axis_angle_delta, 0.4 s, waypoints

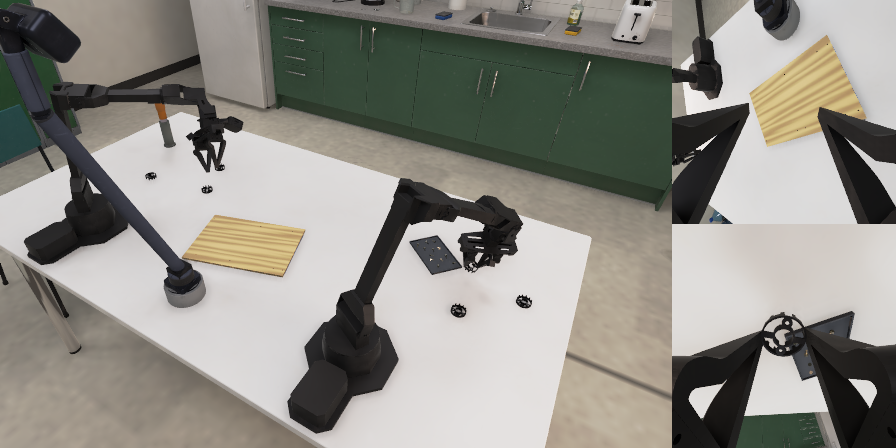R 457 -624 811, 14 31 -94, -59 79 17, 37. L 267 109 986, -42 -46 -79, 16 81 -56, 63. Camera -491 -757 1633, 68 40 -62, 52 -86 0

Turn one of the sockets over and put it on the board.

right position: 4.0 15.0 2.6; rotation: 0.73 -0.36 0.58 22.5; gripper: 3.3
left position: 0.8 -3.4 0.4; rotation: -0.90 0.22 0.38 27.3; gripper: 6.0
